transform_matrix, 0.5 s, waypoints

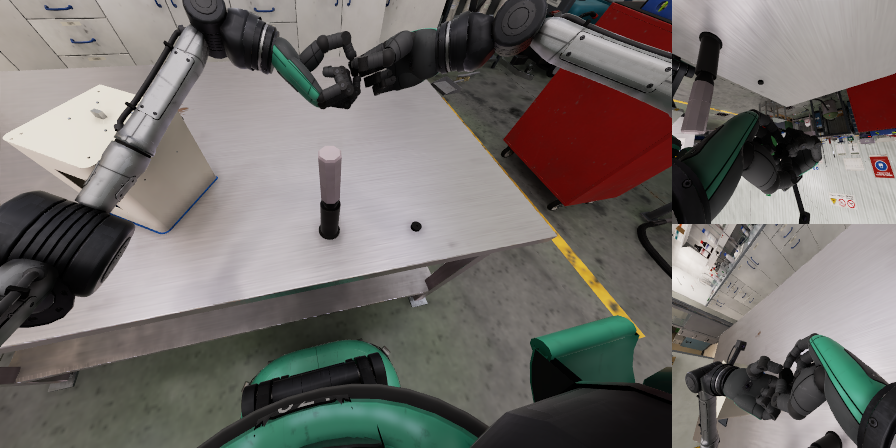R 563 -134 267, 0 97 -26, 91 -11 -41, 9, tips 18 29 107, 18 62 108, 6 44 65, -10 42 59, -21 41 53. L 561 -154 270, 0 -97 26, 42 23 87, 11, tips 17 -28 107, 18 -64 108, 6 -43 74, -10 -40 66, -21 -39 59. Base. Camera 168 -18 441, 51 -15 -85, -22 -98 5
right matrix: 0.424 0.906 -0.002 0.563 0.233 -0.107 0.967 -0.134 0.875 -0.411 -0.256 0.267; gripper: 0.009; thumb: 0.018 0.029 0.107; index: 0.018 0.062 0.108; middle: 0.006 0.044 0.065; ring: -0.010 0.042 0.059; little: -0.021 0.041 0.053
left matrix: 0.905 0.424 0.003 0.561 -0.107 0.235 -0.966 -0.154 -0.411 0.874 0.258 0.270; gripper: 0.011; thumb: 0.017 -0.028 0.107; index: 0.018 -0.064 0.108; middle: 0.006 -0.043 0.074; ring: -0.010 -0.040 0.066; little: -0.021 -0.039 0.059
base: 0.000 0.000 0.000

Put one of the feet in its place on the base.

right gripper: 0.000; thumb: 0.018 0.030 0.106; index: 0.018 0.058 0.106; middle: 0.006 0.045 0.065; ring: -0.011 0.042 0.058
left matrix: 0.905 0.424 0.002 0.561 -0.107 0.235 -0.966 -0.154 -0.411 0.875 0.258 0.270; gripper: 0.007; thumb: 0.017 -0.029 0.105; index: 0.019 -0.059 0.106; middle: 0.006 -0.043 0.071; ring: -0.010 -0.040 0.063; little: -0.020 -0.039 0.056
